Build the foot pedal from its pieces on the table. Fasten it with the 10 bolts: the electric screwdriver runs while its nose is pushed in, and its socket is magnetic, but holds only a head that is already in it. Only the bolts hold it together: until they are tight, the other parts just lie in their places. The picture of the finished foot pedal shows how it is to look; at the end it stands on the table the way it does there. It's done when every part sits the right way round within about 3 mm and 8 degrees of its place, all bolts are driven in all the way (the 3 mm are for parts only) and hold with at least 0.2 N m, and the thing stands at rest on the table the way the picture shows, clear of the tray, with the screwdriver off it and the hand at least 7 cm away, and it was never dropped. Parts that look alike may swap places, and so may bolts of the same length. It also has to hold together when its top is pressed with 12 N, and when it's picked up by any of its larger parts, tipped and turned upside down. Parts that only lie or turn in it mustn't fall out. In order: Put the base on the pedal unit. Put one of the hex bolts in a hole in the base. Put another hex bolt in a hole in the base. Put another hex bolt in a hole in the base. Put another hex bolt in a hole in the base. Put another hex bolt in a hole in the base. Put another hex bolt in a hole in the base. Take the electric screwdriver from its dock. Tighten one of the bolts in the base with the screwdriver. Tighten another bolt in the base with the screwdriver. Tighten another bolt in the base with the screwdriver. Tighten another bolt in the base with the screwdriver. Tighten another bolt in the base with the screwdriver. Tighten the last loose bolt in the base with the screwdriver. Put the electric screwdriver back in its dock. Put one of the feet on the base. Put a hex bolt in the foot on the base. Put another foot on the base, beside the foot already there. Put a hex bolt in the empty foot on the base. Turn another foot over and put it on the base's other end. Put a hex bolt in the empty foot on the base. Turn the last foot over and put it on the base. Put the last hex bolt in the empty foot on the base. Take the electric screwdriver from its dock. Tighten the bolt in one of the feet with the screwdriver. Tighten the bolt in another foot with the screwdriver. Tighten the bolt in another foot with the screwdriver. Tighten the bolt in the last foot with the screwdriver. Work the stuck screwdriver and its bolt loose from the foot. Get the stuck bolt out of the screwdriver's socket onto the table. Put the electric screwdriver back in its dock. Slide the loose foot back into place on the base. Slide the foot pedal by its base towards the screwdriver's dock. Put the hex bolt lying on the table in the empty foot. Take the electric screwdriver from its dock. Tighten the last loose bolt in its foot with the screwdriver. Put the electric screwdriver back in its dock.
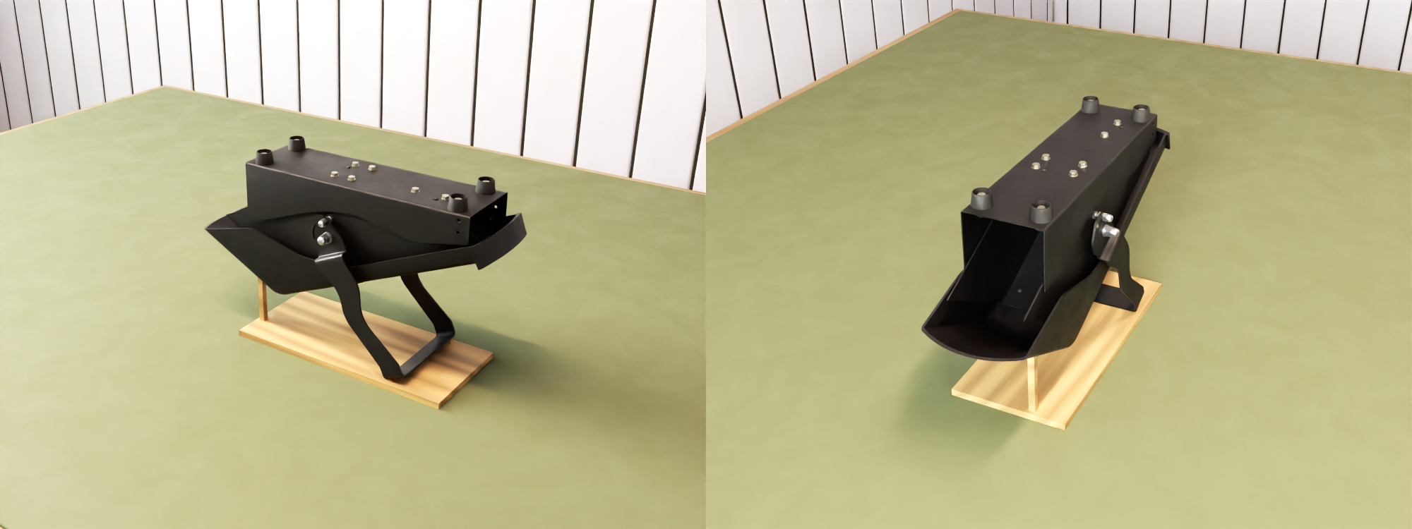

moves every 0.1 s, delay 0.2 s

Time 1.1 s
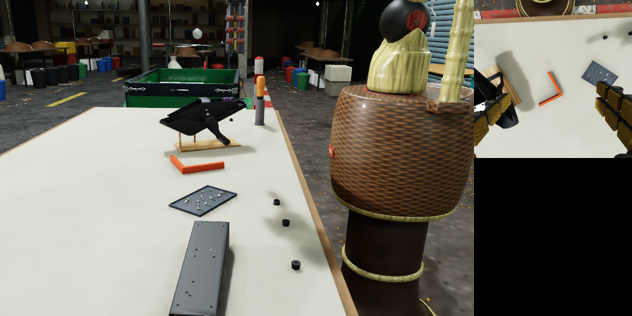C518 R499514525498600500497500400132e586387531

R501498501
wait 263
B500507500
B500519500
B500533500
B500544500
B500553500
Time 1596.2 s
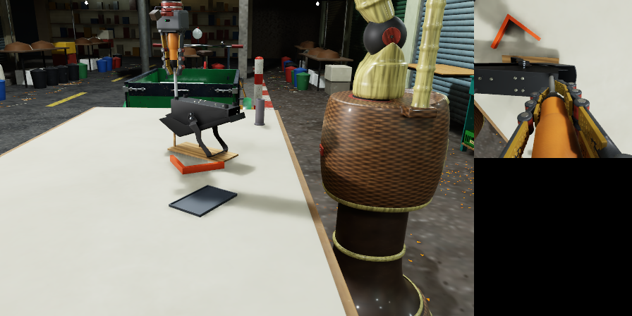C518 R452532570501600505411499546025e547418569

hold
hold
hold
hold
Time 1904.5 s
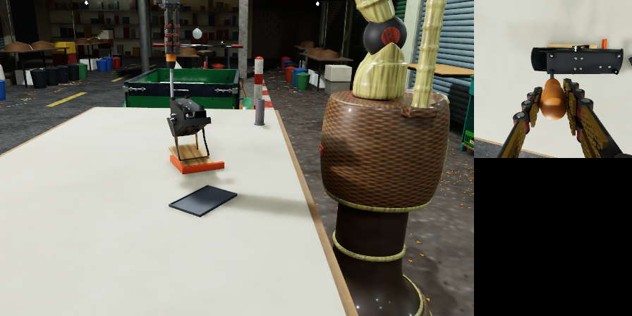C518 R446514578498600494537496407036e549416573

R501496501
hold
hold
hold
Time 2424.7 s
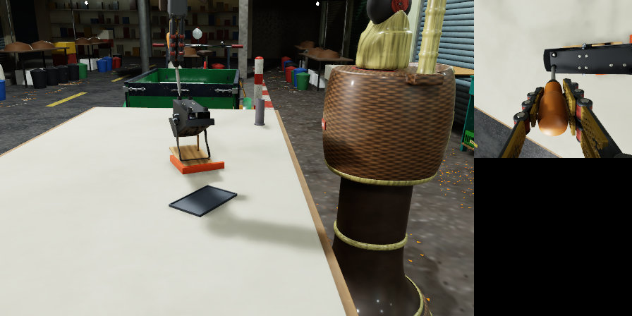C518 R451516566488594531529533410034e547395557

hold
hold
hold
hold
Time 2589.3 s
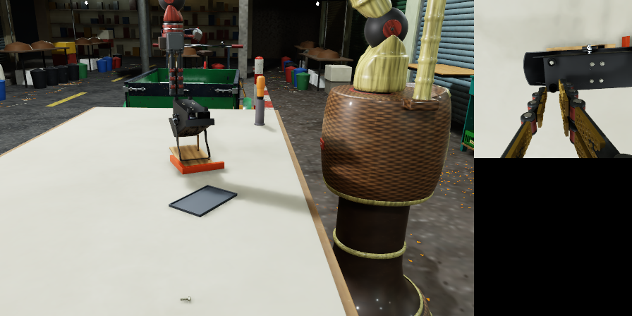C518 R449547578498600499531499405021e538419572

R493493485
R494494488
R498497493
hold
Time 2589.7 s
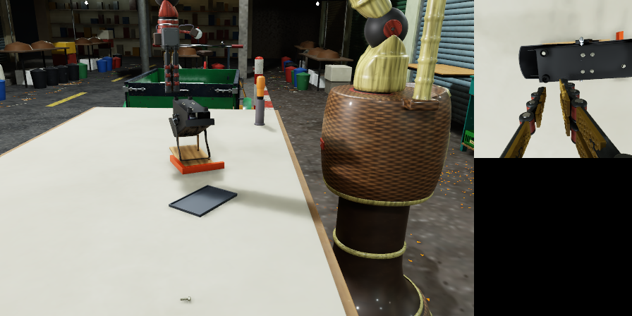C518 R446544573499600499531499405023e537419570

hold
hold
hold
hold
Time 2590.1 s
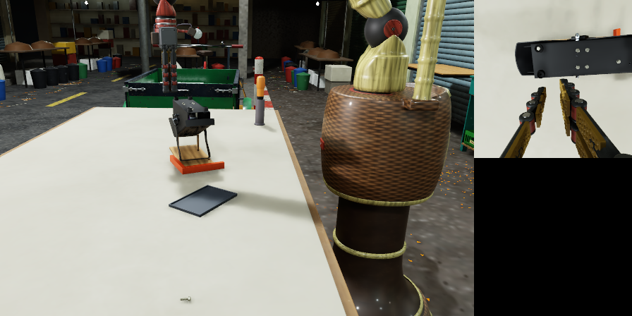C518 R445543571499600499531499405024e536420569

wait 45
R502497500500499500500
R503494499500495499500
R505492497501489498540
R508492493502481497540
R512494489503473495540
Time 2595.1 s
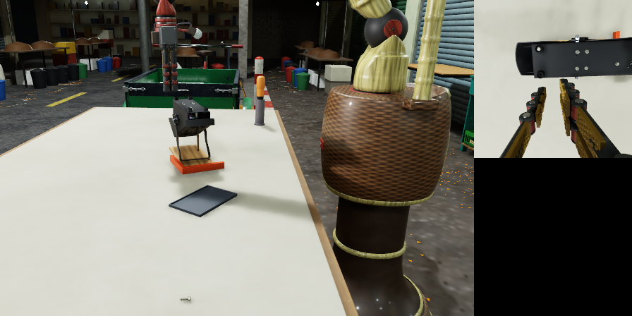C518 R445542570500600499535499406024e537419568

R516496485504466494540
R517498484505462494540
R518498484506461494540
R518498484507460495540
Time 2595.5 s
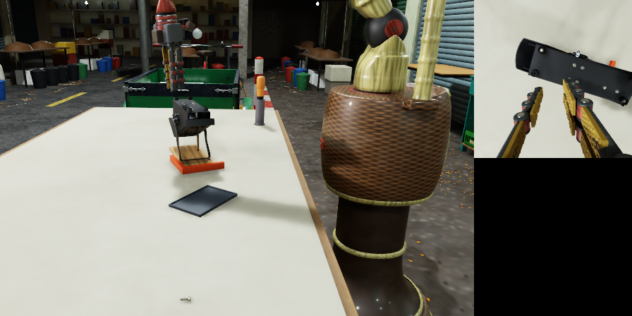C518 R449541565506600504568499427040e537419565

R519498483508460496535
R519499483508460497500
R519499483508461499500
R518501484508464500500
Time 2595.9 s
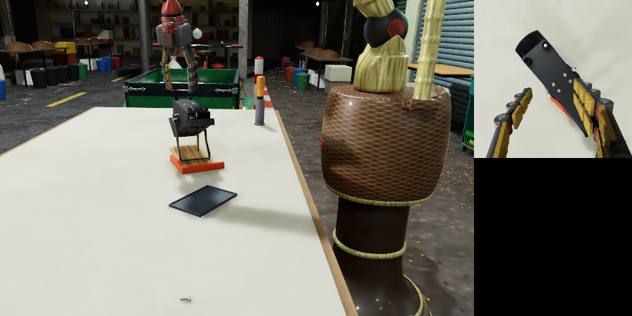C518 R455541558506598518597499474076e541416558

R517503486507468501500
R514506490506475501500
R509506494503484500500
R505506497501492500500
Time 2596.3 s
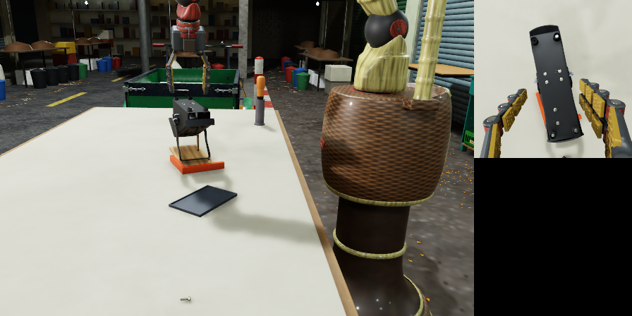C518 R461542550494596529597499522088e549412551

hold
hold
R501497501500500500500
R502498501
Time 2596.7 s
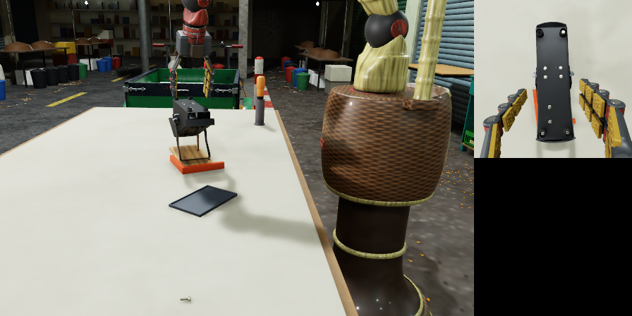C518 R463544548491595530594498533088e550411549

hold
hold
R501498501
hold
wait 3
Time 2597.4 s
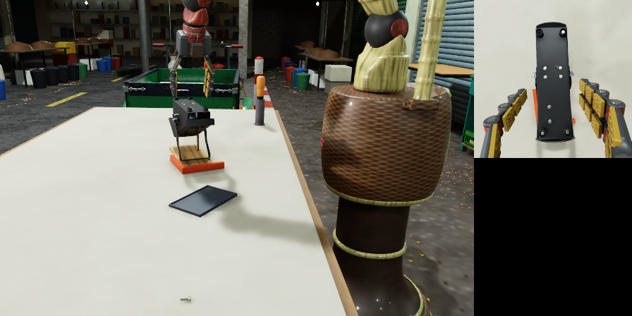C518 R463544548491595530594498533088e551411549

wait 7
R501502501
R501506501
R502512501
R502515500500500501500
R502516500
R502514501
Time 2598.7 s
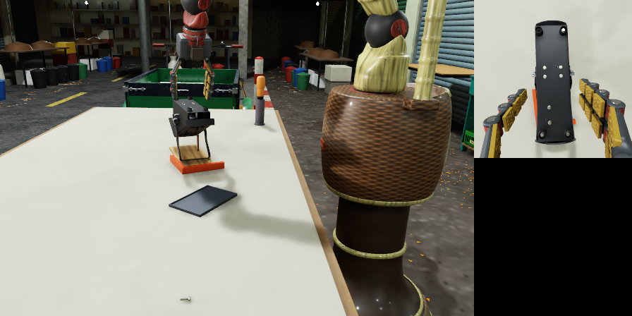C518 R463547548491595530594498533088e549412549

R502512501
R502510501
R502508501
R501506501
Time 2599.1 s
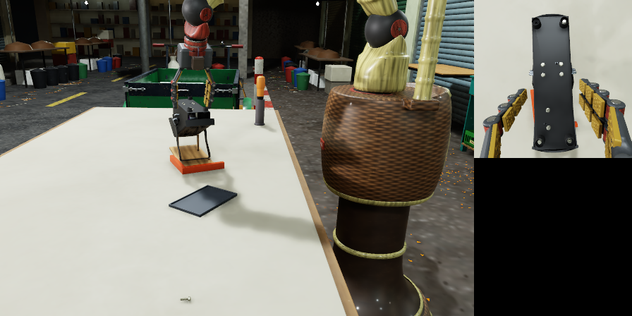C518 R463553548491595531594499533088e547415548

R501503501
hold
hold
hold
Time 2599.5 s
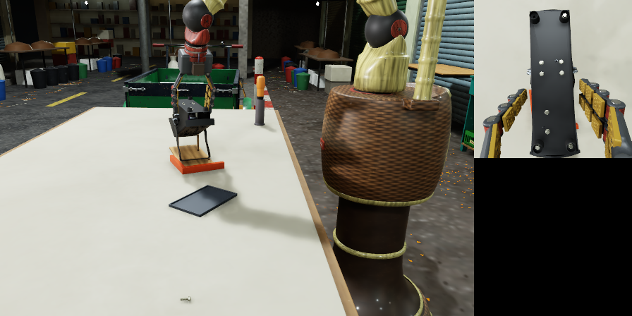C518 R463557548491595531594499533088e545416547

R501499501
R501499501500500500482
hold
hold
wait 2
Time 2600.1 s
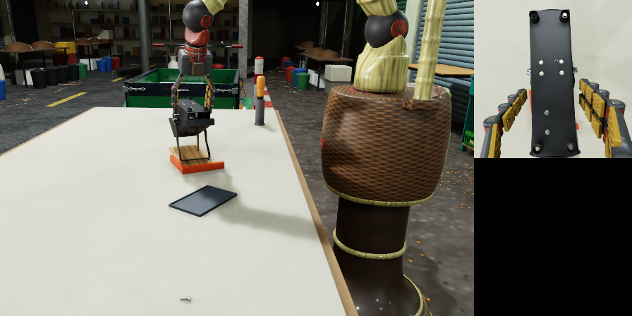C518 R463557548491595531594499533088e545417547

hold
hold
hold
hold
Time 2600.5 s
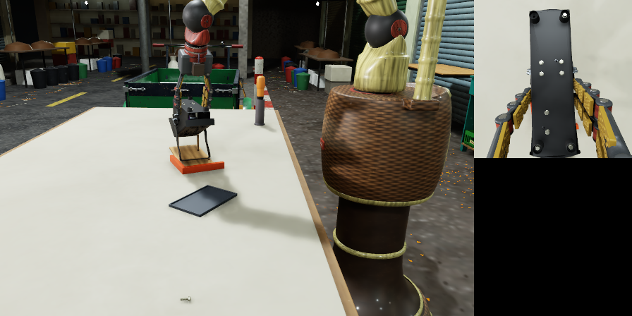C518 R463557548491595531594499533071e545417547

hold
hold
hold
R501498501500500500480
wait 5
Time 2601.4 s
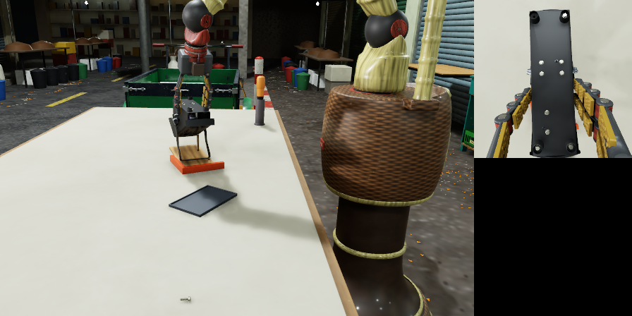C518 R463557548491595531594499533069e545417547

hold
hold
hold
hold
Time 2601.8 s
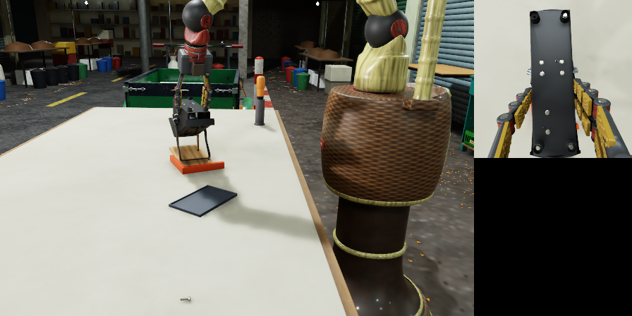C518 R463557548491595531594499533066e545417547

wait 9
R502498501
hold
R502497502
R502497503
R502497504
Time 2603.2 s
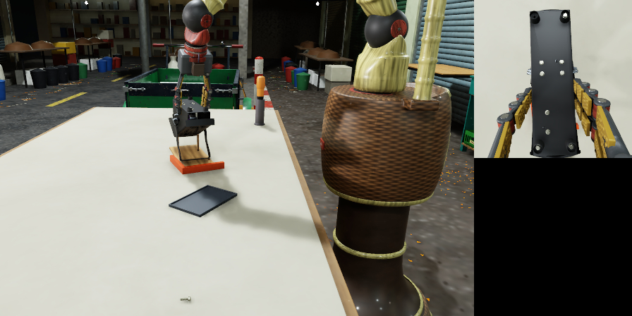C518 R463557548491595531594499533066e545416547

R502497506
R502497508500501500500
R502498510
R502498510
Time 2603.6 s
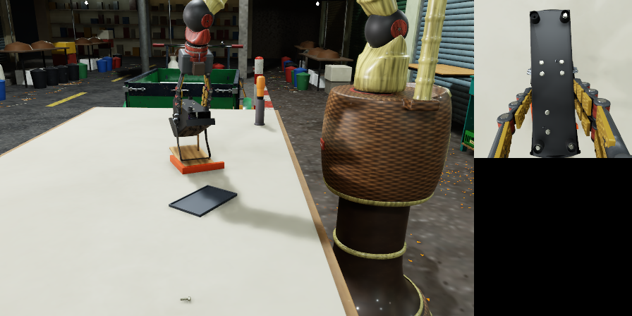C518 R463557549490595530594499533066e546416548

R502497509
R503497508
R503498508
hold
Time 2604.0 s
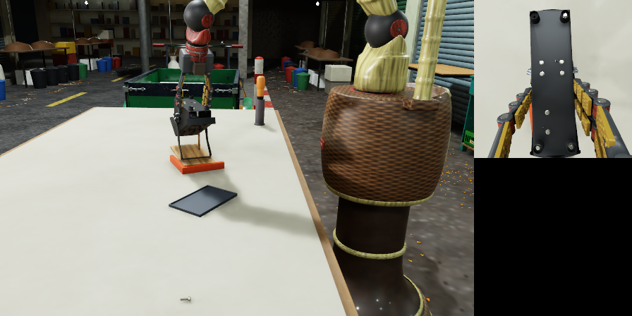C518 R464557551491595530594499533066e546416549

hold
R501498503
hold
hold
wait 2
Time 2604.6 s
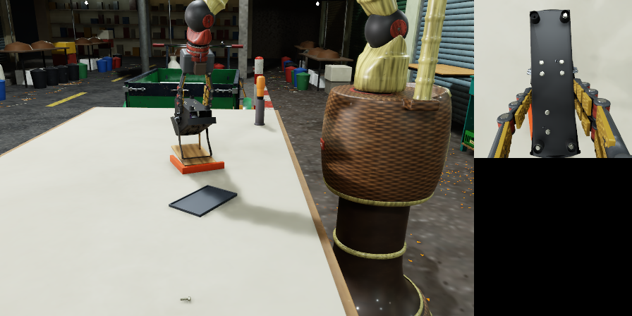C518 R464557553491595530594499533066e546415550

hold
hold
hold
hold
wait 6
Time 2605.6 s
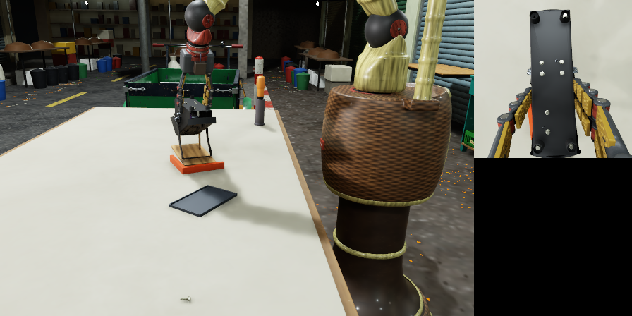C518 R464557553491595530594499533066e546415550

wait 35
R502497505
R502497507
R502498509
R502498509
R502497511
R503498513
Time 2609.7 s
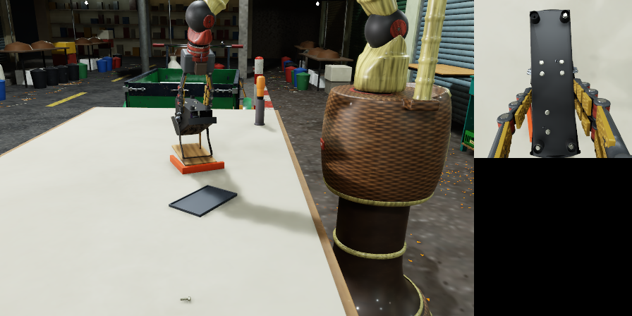C518 R464557554491595530594499533066e546415551

R502497513
R503498513
R503497514
R503497515
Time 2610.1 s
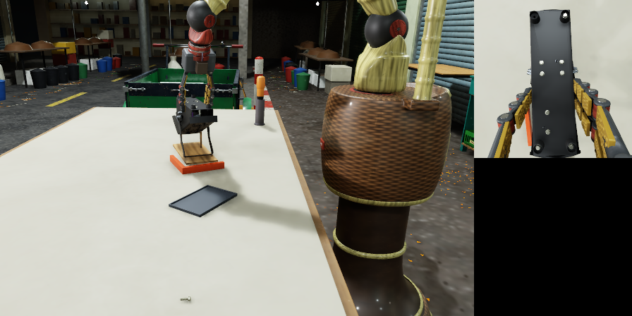C518 R465557558491595530594499533066e546415552

R503497516
R503497515
R503497514
R503497514
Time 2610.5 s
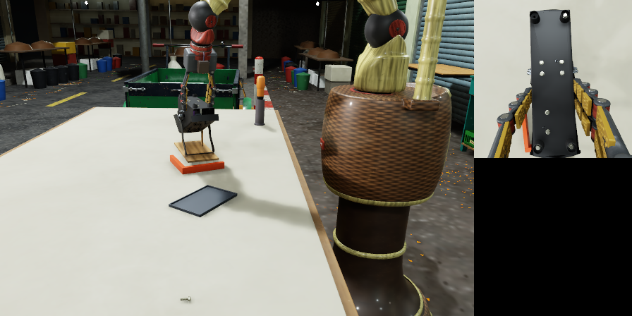C518 R466557563490595530594499533066e547414555

R503497514
R503497514
R503497514
R503497514
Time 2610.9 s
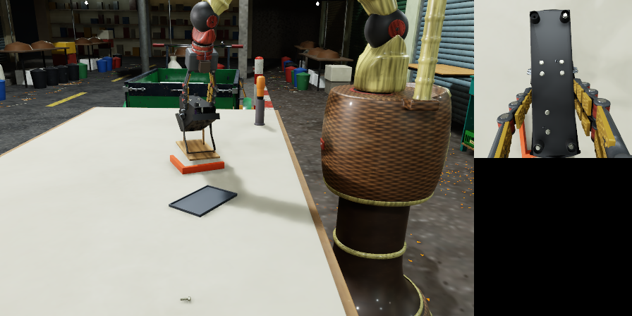C518 R466557567490595530594499533066e547413557

R503497514
R503497515
R503497516
R503497516
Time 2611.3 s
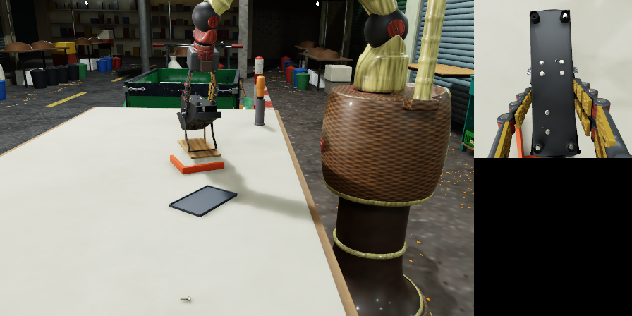C518 R467557572490595530594499533066e548413560

R503497515
R503497514
R504498514
R504498515
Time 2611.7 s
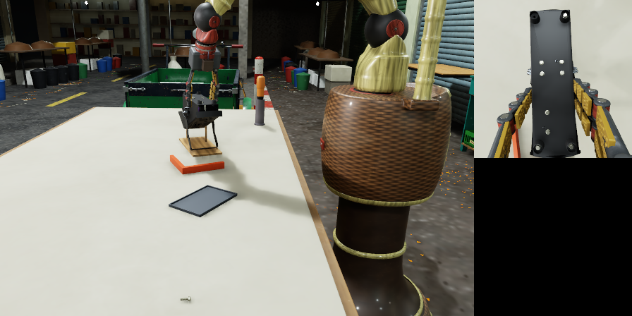C518 R468557577490595530594499533066e548412562

R504498515
R503497515
R503498515
R502497514
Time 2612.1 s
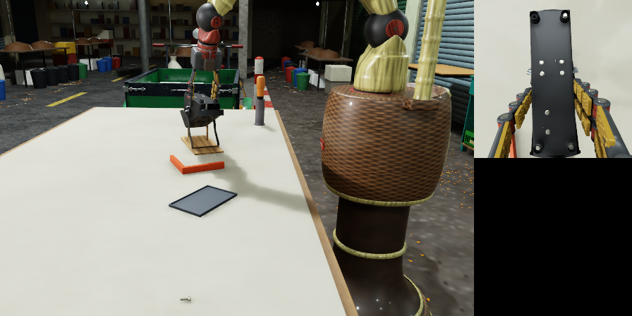C518 R469557582490595530594499533066e549412565

R503497513
R502497513
R502497512
R502497510
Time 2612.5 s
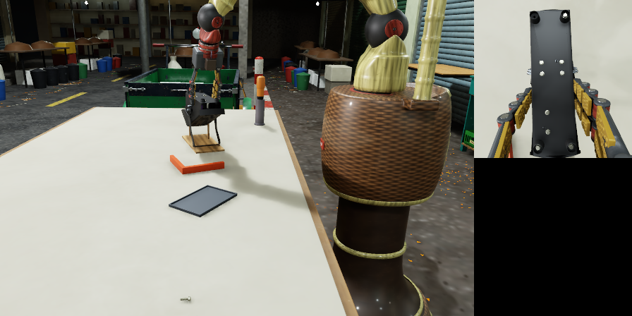C518 R470557587490595530594499533066e549411567

R502497507
R502497507
hold
hold
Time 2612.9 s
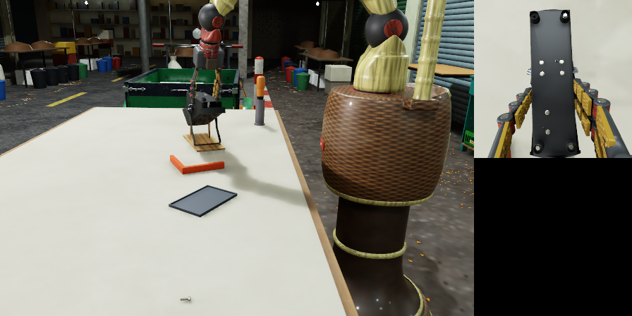C518 R470557590490595530594499533066e550411568

hold
hold
hold
R500497501
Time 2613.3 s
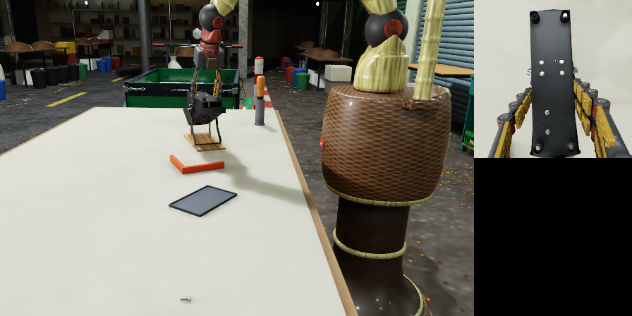C518 R471557591491595531594499533066e550411569

R500498500
hold
hold
hold
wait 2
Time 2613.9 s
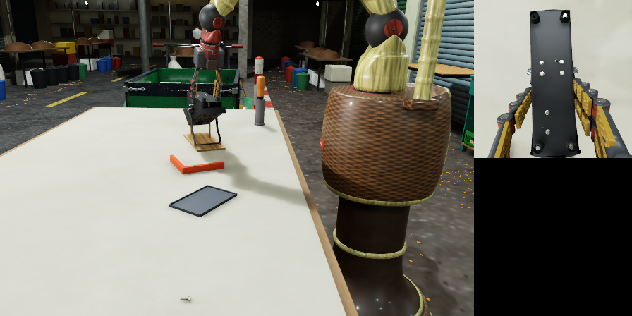C518 R470557591491595531595499533066e549411569

hold
hold
hold
hold
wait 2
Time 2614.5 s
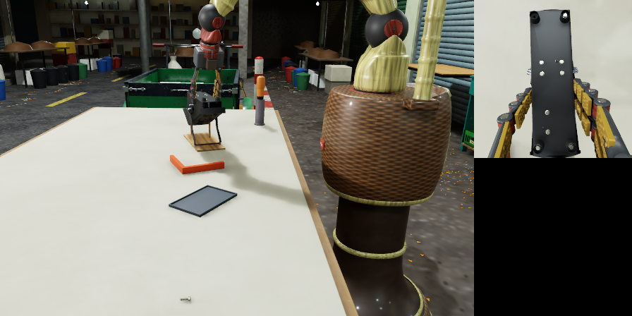C518 R470557591491595531595499532066e549411569

hold
hold
hold
hold
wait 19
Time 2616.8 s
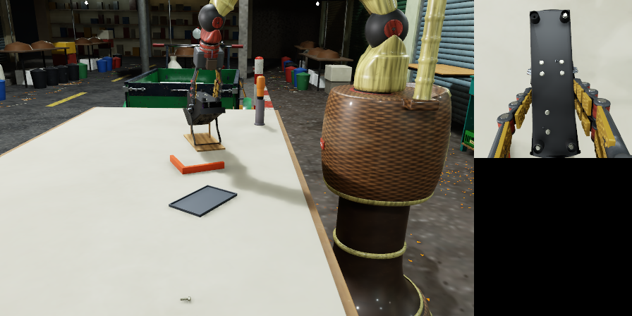C518 R470557591491595531595499532066e549411569

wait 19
R501498500500500500520
hold
hold
hold
hold
R502499501
hold
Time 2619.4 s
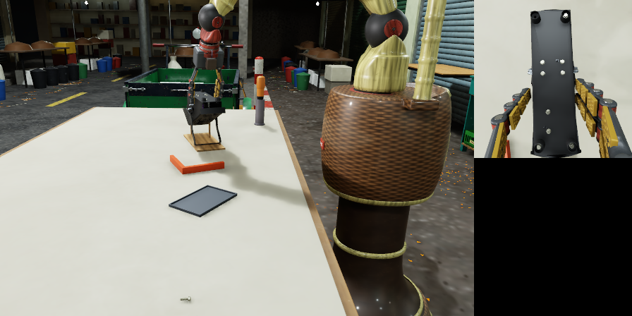C518 R470557591491595531595499532081e549411568

R502495501
R501488501
R501480501
R501475502
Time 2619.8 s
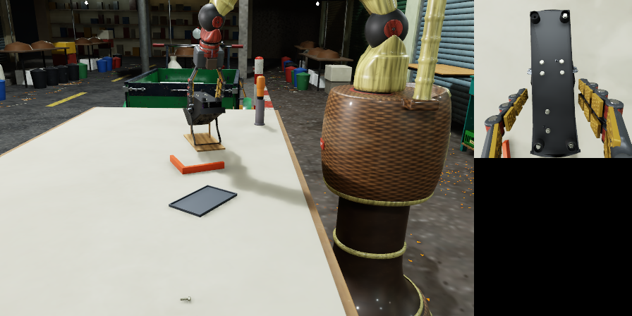C518 R470556591491595531595499532086e550411568

R501469502
R500465501
R500465501
R501469501
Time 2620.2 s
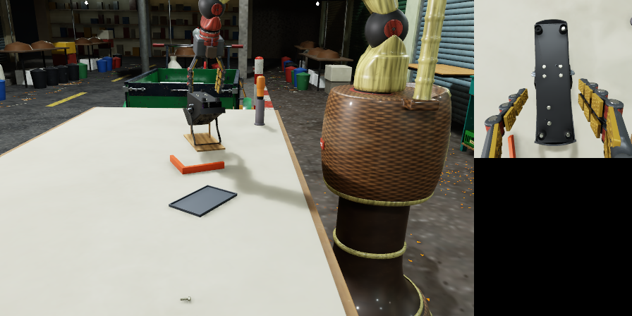C518 R470546591491595531595499532086e555407569

R502479501
hold
R501497501
hold
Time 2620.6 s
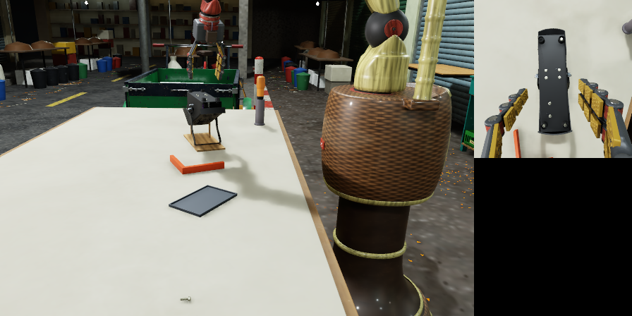C518 R470535591491595531595499532086e561402569

hold
hold
hold
hold
hold
